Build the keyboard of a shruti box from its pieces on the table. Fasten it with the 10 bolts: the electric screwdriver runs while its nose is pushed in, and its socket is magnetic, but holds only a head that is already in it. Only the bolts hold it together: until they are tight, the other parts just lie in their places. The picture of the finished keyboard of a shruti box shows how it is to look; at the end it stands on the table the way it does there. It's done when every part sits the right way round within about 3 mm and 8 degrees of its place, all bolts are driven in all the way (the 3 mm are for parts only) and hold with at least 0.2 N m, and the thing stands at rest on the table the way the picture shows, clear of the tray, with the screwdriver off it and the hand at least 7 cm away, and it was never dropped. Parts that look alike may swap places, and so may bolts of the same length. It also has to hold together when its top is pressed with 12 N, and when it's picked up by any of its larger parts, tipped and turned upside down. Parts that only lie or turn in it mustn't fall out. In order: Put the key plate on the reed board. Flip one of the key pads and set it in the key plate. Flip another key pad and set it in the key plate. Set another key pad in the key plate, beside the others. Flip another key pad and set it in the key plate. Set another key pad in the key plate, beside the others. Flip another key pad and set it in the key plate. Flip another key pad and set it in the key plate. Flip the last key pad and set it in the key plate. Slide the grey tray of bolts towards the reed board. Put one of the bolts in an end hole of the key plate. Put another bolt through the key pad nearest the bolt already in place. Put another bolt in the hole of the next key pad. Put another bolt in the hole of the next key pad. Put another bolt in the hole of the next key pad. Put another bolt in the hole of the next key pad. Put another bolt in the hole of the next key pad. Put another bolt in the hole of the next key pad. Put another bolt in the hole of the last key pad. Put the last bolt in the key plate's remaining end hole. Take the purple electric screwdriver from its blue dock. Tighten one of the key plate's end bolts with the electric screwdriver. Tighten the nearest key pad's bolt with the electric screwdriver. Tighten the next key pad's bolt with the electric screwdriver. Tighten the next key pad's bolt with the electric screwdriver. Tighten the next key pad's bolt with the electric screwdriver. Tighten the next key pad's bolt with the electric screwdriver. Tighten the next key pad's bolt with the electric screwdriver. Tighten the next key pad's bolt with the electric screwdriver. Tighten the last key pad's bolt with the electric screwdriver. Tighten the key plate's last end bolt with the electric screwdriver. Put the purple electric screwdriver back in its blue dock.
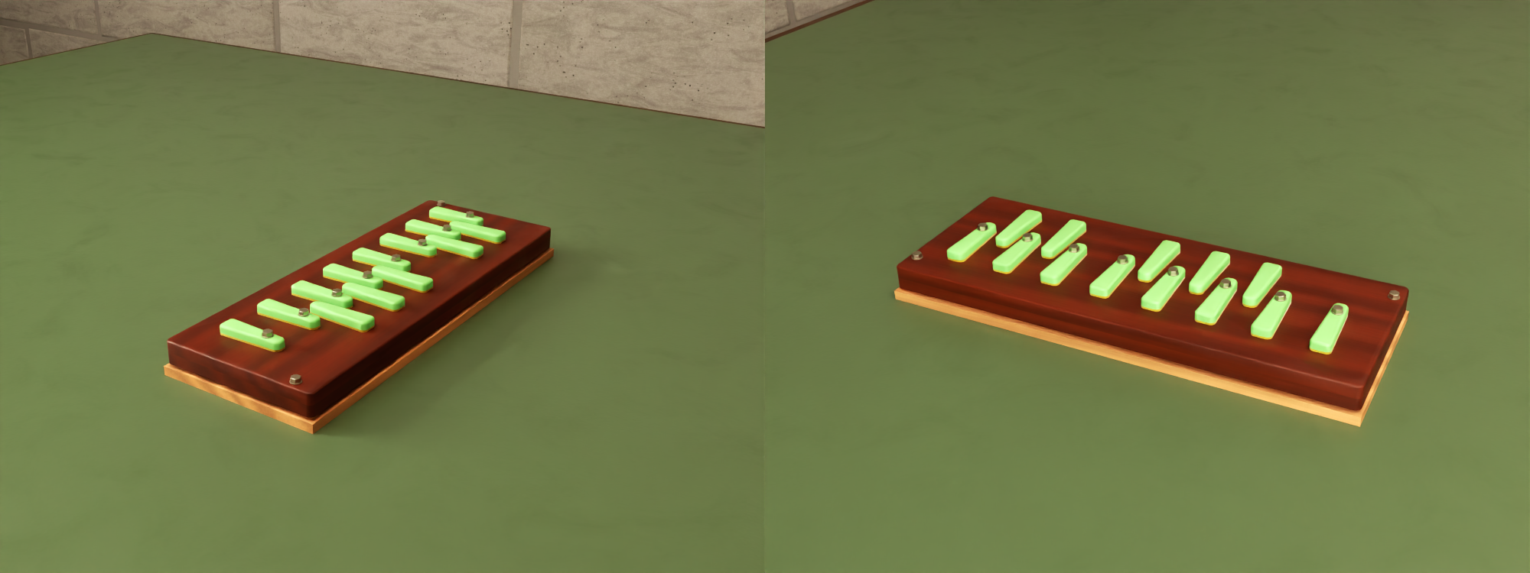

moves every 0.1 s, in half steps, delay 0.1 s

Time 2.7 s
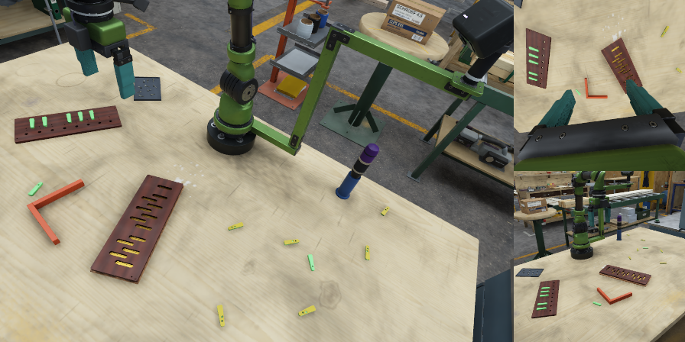C548 R442592380500600500584500445094e500544431

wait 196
R500500500500500500468
R498502502
R494508506500502500500
R483520515500504500500
R469534527500508500500
R458548540500512500500
R448560548500512500500
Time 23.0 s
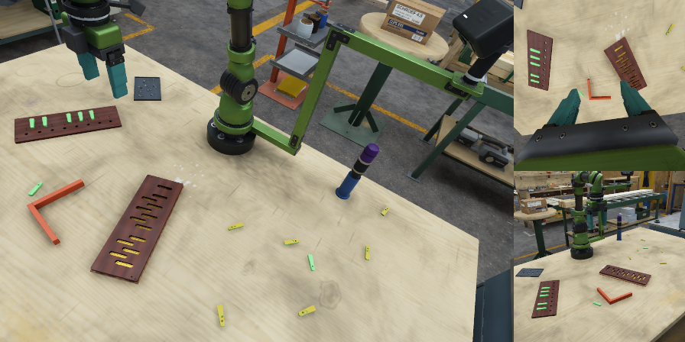C548 R437598384500600500581500442062e499544431

R440564551500514500500
R438564553500514500500
R438566555500514500500
R438566555500516502500
R438566555500516502500
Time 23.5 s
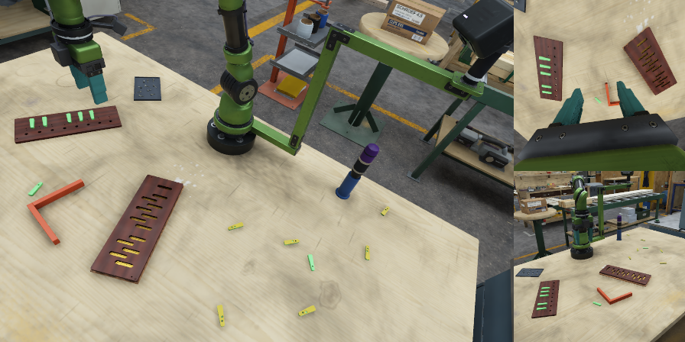C548 R422614397501600500574500433062e492545429

R438566553500514500500
R440566553500514500500
R440564553500514502500
R440564553500514502500
R440564555500514502500
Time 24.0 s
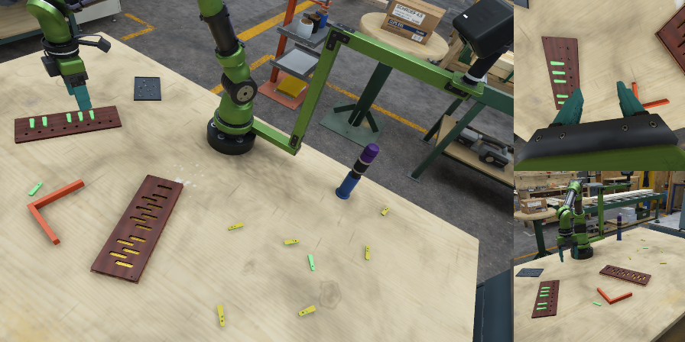C548 R404635414500600500562500422062e474552426

R441564557500516502500
R441564557500516500500
R440564555500514500500
R442562553500514502500
R446560549500512502500
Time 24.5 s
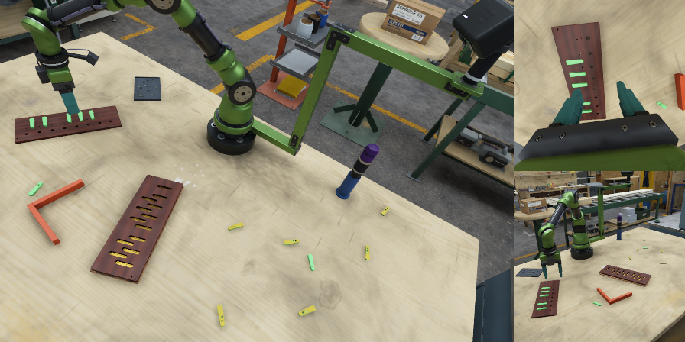C548 R389651428501600500552500414062e460562427

R454554538500510502500
R469542523500508502500
R485530513
R494516504
R498506500500500500500
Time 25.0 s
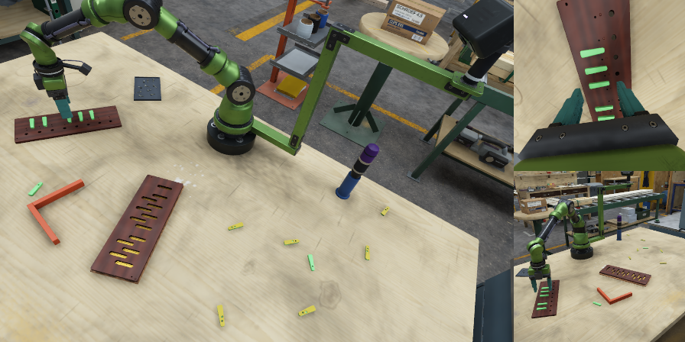C548 R379664437500600500544500410062e449573430

hold
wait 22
R500500500500500500494
R500502498
R502508498
R502516500500500500504
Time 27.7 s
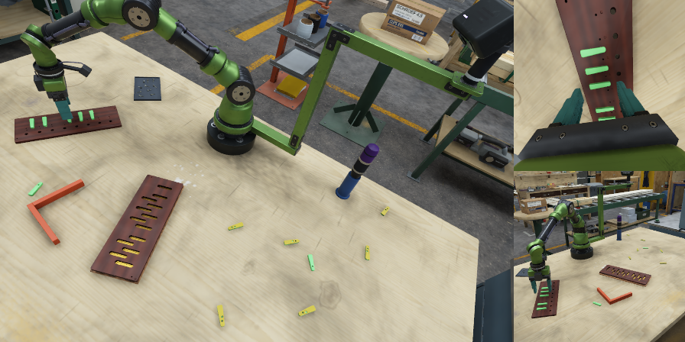C548 R379665437500600500544500410062e448574430

R502522500
R502524500
R500522500
R500516500
R500510500
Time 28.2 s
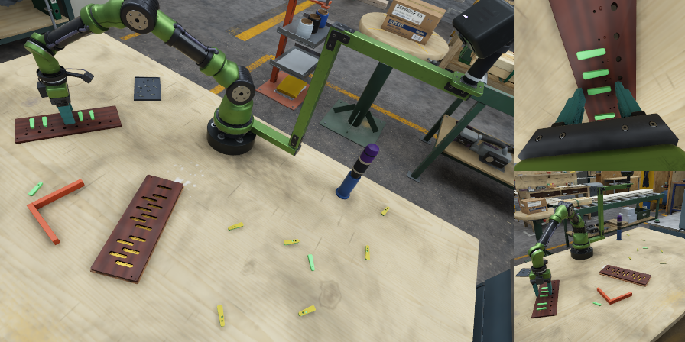C548 R379671437500600500544500410056e446576430

R500506500
hold
hold
R500500498500500500460
R500500500500500500460
R500500500500500500460
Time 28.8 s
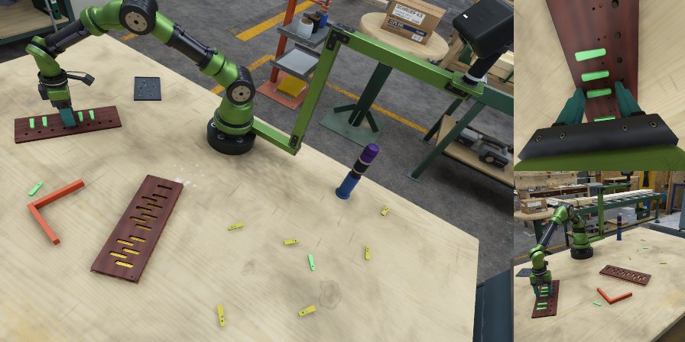C548 R379672437500600500544500410055e446576430

R500500500500500500460
R500500500500500500490
R500500500500500500490
R500500500500500500490
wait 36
R500498500
R500494498
R502486494
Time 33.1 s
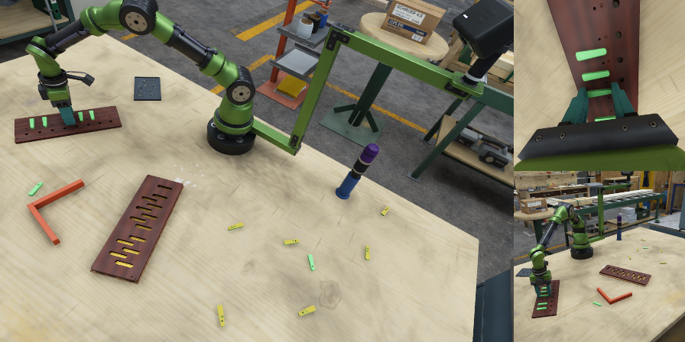C548 R379672437500600500544500410043e446576430

R507478486500496500500
R521468471500490500500
R532466452500484500500
R541468436500480500500
R549472424500476500500
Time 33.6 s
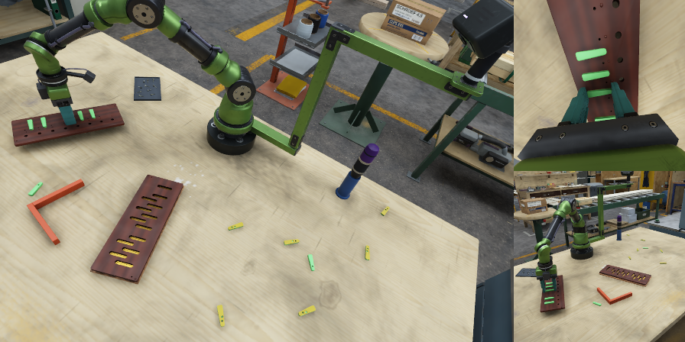C548 R384665428499600501552501415043e451570427

R550478420500474498500
R550486420500474498500
R552494420500474500500
R552498418500474500500
R552500416500474500500
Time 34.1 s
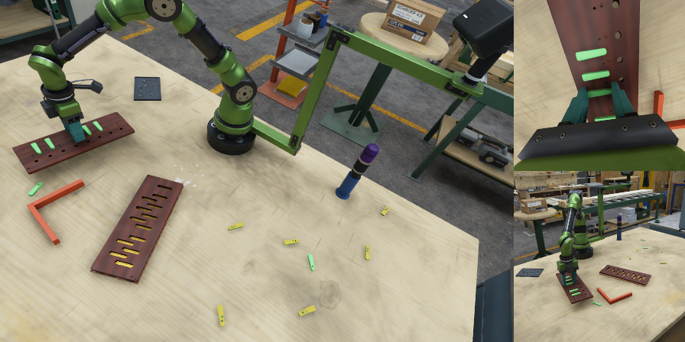C548 R398661406499600501572501430043e462562420

R554500415498474500500
R554500415498474500500
R552500418500474500500
R552500418500474500500
R552500420500474498500
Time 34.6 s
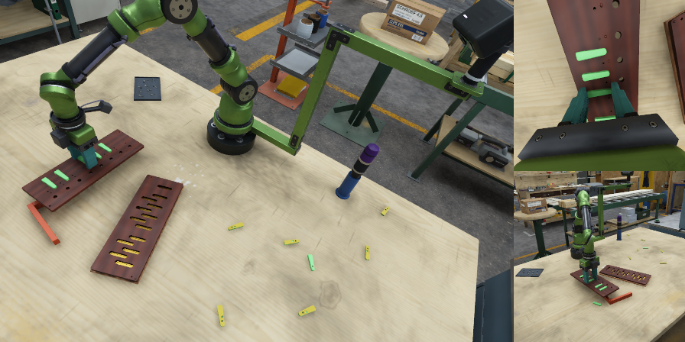C548 R413661383499600500587501450043e470559413

R552502420500474500500
R550504420500476500500
R550504420498476500500
R545504428498478500500
R535504444500482500500
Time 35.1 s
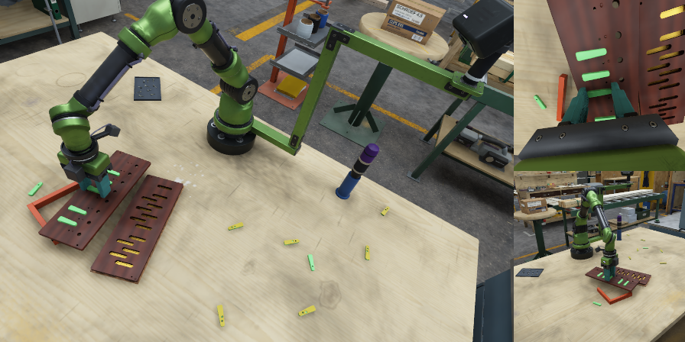C548 R428662359498600500597501474043e475561404

R524502463500488500500
R513500479
hold
hold
hold
R500500500500498500500
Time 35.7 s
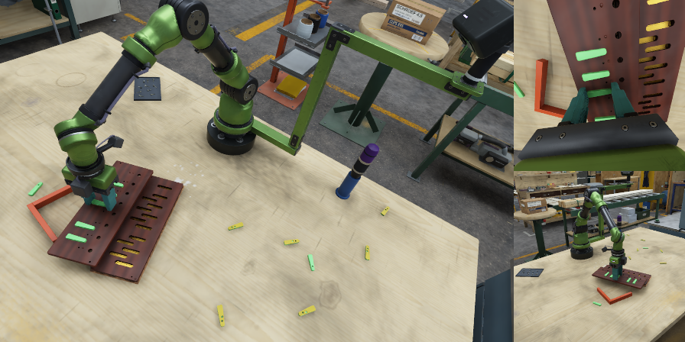C548 R432663354498600500598501479043e476561402

hold
hold
hold
R500498500
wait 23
R504500500
R512500499
R530500495
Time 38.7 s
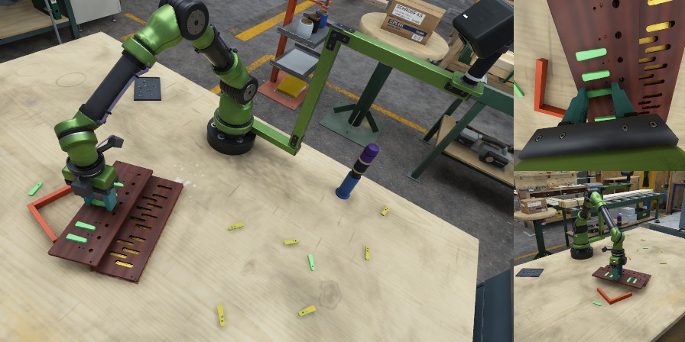C548 R432663354498600500598502480043e476561402

R549502488
R561506483502500498500
R565508485
R562508489
R552508492
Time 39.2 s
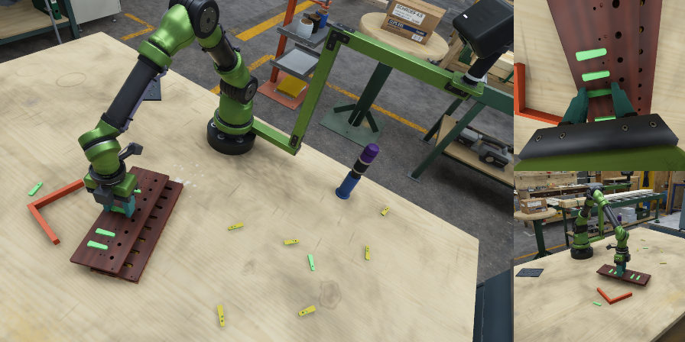C548 R445664351499600500598501480043e482559401

R532510495
R514512497
R504512500
R502510500
R500506500
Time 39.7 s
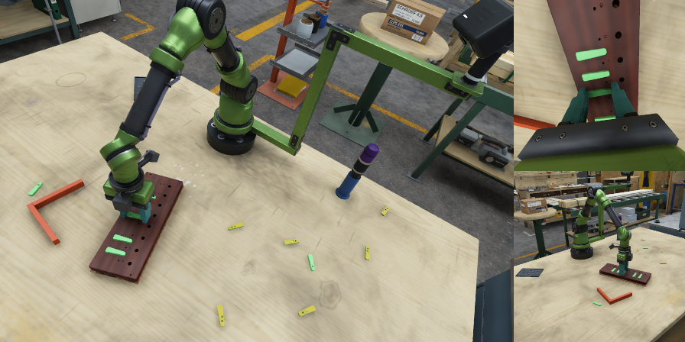C548 R453667349499600500598501480043e484559399

R500504500
hold
R500502500
R498502500
hold
R500502498
R504502498
R502502500
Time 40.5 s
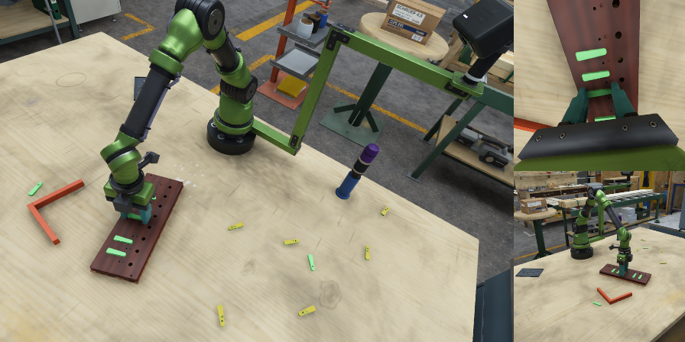C548 R453668349499600500598501480043e484559399

R498500500
R502500500
R504500500
hold
R500502500
hold
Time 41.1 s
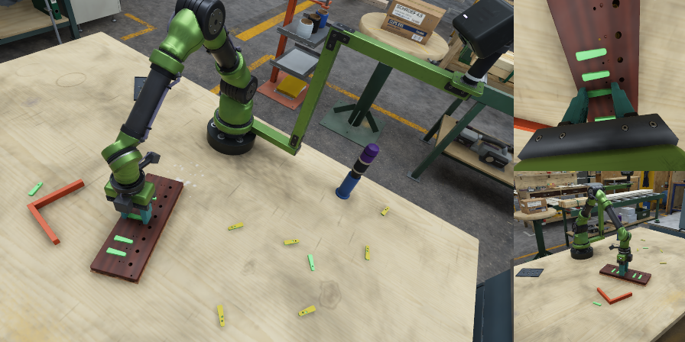C548 R453668349499600500598501480043e484559399

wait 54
R500502500500500500514
R500502500500500500510
hold
hold
hold
hold
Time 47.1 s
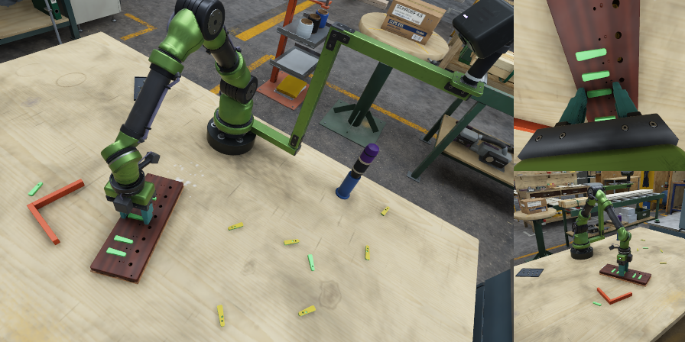C548 R453668350500600500598500480056e484559399

hold
R500498500
R502492500500502500500
R508486500500504500500
R522478501500508500477
R542470502500516500500
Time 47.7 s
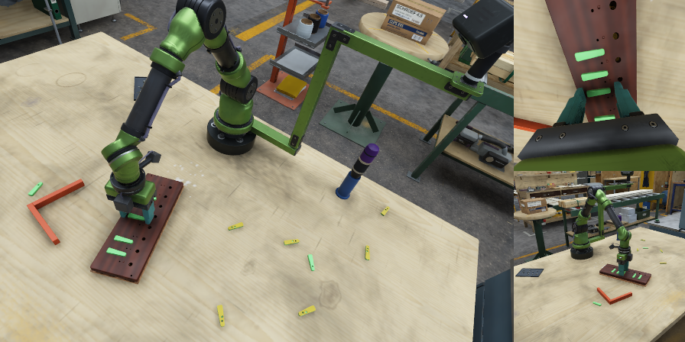C548 R455666350500600500597500478053e486557400

R564468505500524500500
R578470504500530500500
R588478504500534500500
R594488506500536500500
R598496505502538498500
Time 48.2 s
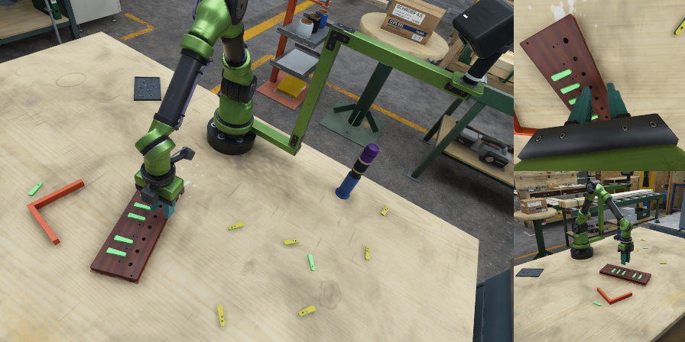C548 R472659350499600500590501456030e496552405

R600500503502538498500
R600502505500538500500
R600504507498538500500
R598506507500536498500
R594512506500536498500
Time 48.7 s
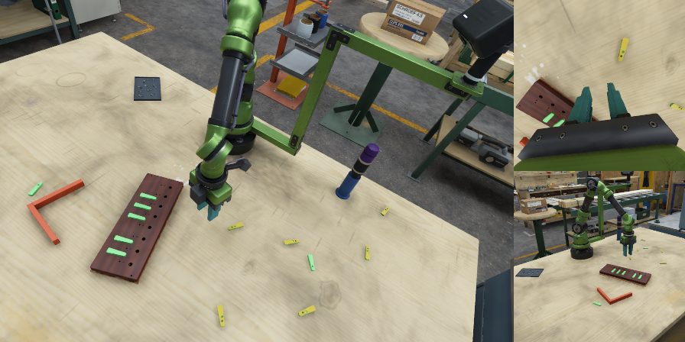C548 R500659352499600500568501427030e507549409

R586518506500534500500
R574524507500530500500
R556524505500522498500
R536522502500514498500
R518516501500508498500
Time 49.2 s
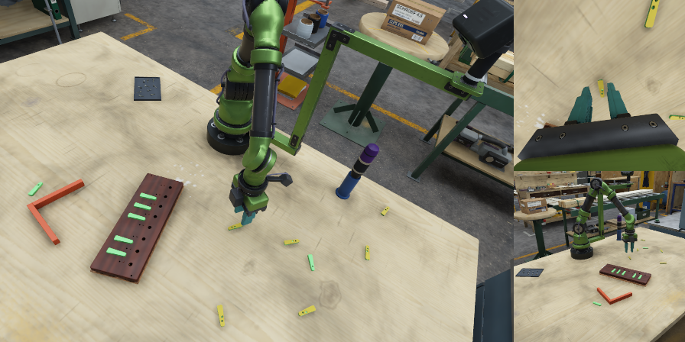C548 R521664354499600500545500411030e515550407

R506508500
R502502500500500500500
R500500500
hold
hold
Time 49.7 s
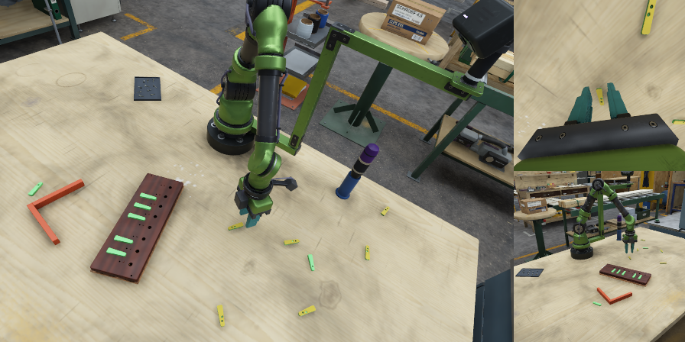C548 R524667354500600500542500409030e517551405

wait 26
R500500500500500500496
hold
R500502500
R498510502
R498520504
R498528502
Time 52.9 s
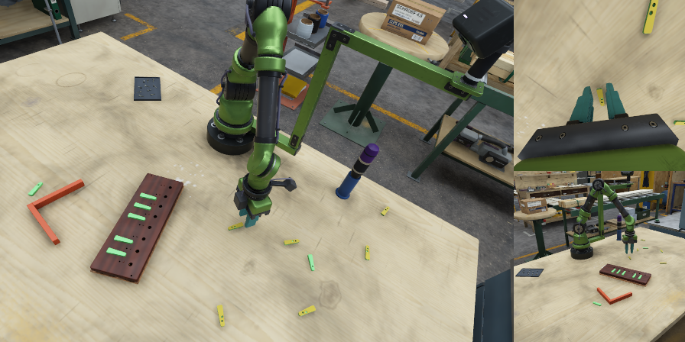C548 R524669354500600500542500409026e517552404

R496530500
R496526500500500500503
R500518500
R500508500
R500502498498500500496
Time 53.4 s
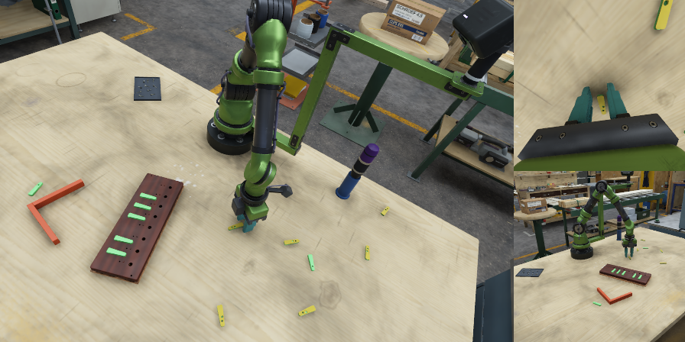C548 R523674354500600500542500409029e517554400

hold
hold
hold
R500502500500500500496
R500502500500500500496
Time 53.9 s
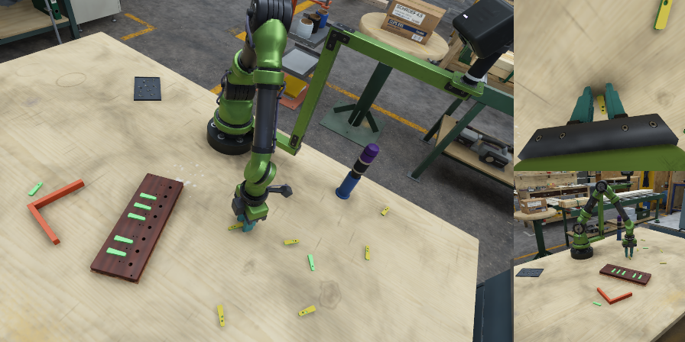C548 R523674354500600500542500409024e517554400

R500502500500500500496
R500502500500500500496
R500502500500500500496
R500502500500500500496
R500502500500500500496
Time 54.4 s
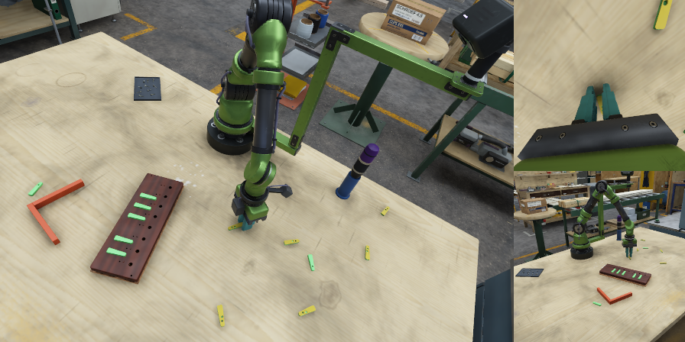C548 R523674354500600500542500409014e517554400

R500502500500500500496
hold
R500502500500500500497
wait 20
R500500500
R500498500
R498480496500492500500
R494458490500482498500
R487438483502468496500
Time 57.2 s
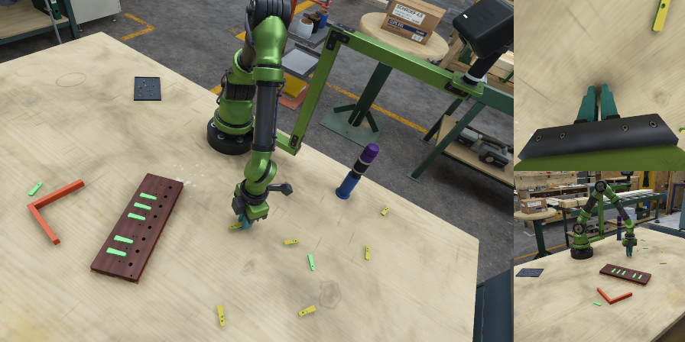C548 R522670353501600500548500412012e516552402

R483426477504450496500
R479428475508440494500
R475438473512436489500
R475458473518434489500
R475480473522434489500
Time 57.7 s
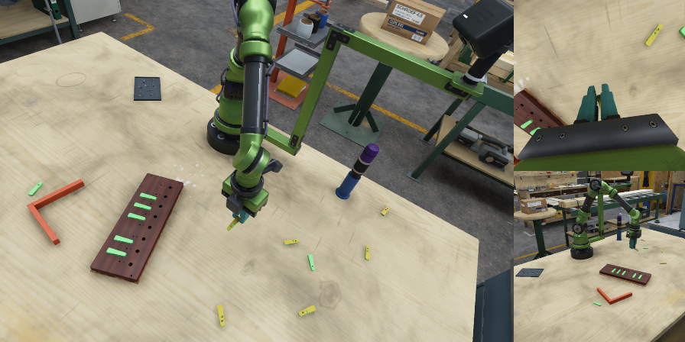C548 R517653347505600508583500445012e510550406

R473494477526436489500
R473498481532436491500
R473498481536438496500
R469498481538442500500
R469498483540444504500
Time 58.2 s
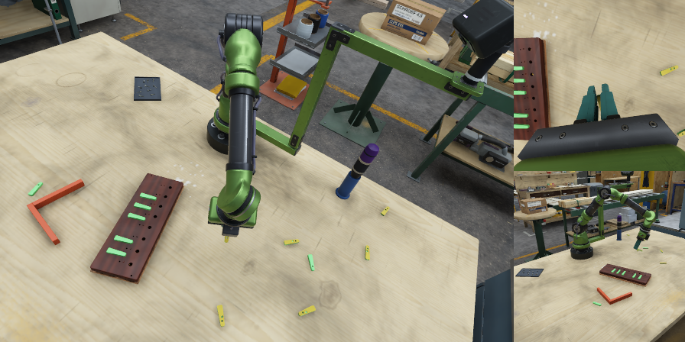C548 R508651340496591542600501507012e505565386

R469498483542444508500
R469498483543446512500
R469500481543448518500
R469508479543448524500
R469516479541450528500
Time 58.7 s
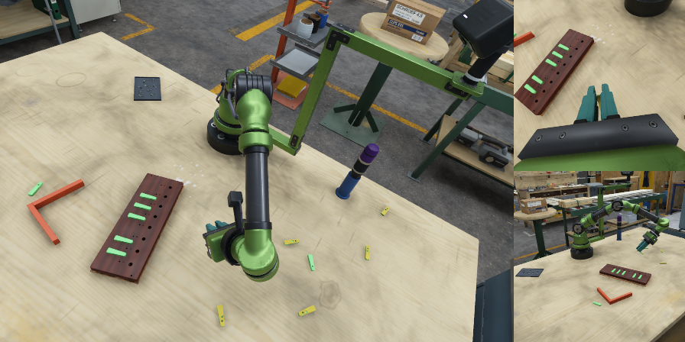C548 R500651335458565564583500555012e516586370

R469520477540452534500
R469522475538452538500
R473522473534456538500
R475522473528460537500
R481522481519470529500
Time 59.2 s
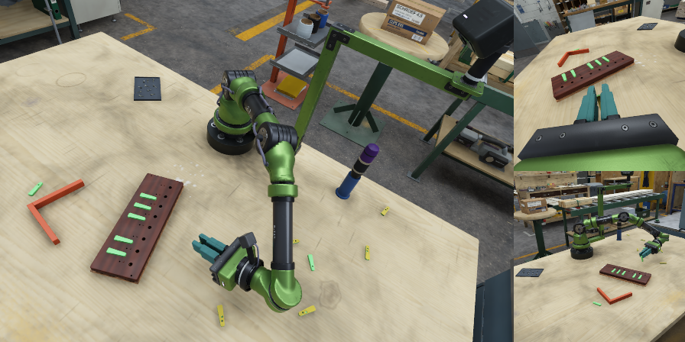C548 R493657329420526554556500583012e530604366

R490522490509484516500
R498520496502494506500
R502514498
R506510498
R512506495
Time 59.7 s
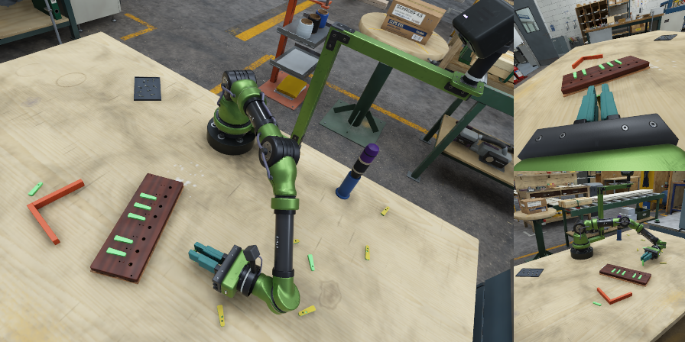C548 R491662327412514546547500588012e534614366

R516504491
R518504491
R518506491
R520508491
R516508493
